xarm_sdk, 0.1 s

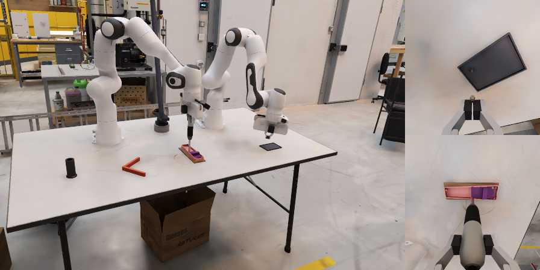R 420 3 210, 0 0 -100, 100 0 0, 30. L 507 473 78, -7 -8 -99, 56 82 -11, 2. Camera 1811 -700 746, -81 45 -37, 47 88 5
right.set_servo_cartesian([419.9, 2.6, 209.6, -179.8, 0.2, 90.0])
right.set_gripper_position(321)
left.set_servo_cartesian([507.5, 472.7, 78.1, -173.8, -0.6, 145.8])
left.set_gripper_position(20)

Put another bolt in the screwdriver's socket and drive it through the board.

right.set_servo_cartesian([419.8, 2.6, 210.4, -179.8, 0.2, 90.1])
right.set_gripper_position(216)
left.set_servo_cartesian([503.6, 420.6, 84.8, -166.8, -4.6, 156.3])
left.set_gripper_position(0)
